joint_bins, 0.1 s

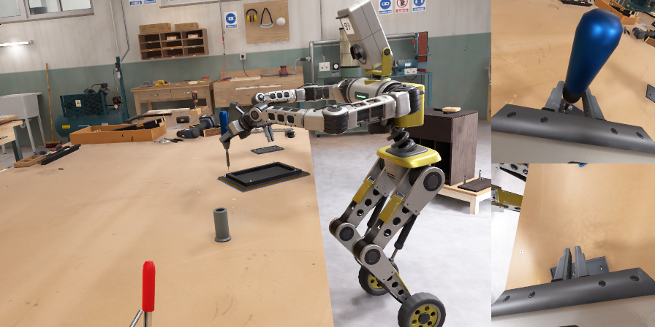R joints 66 76 -65 87 -71 94 -86, 396 -396 74, -13 40 -91, 99 13 -8, 8. L joints 83 11 -77 59 -95 38 -8, 669 -69 174, 54 -66 -52, -78 -63 0, 34. Torso joints 296. Base. Camera 937 1622 521, -19 -95 -26, -97 22 -8

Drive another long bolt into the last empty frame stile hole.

129 134 128 130 115 133 122 21 128 128 128 128 128 128 128 57 128 128 128 128
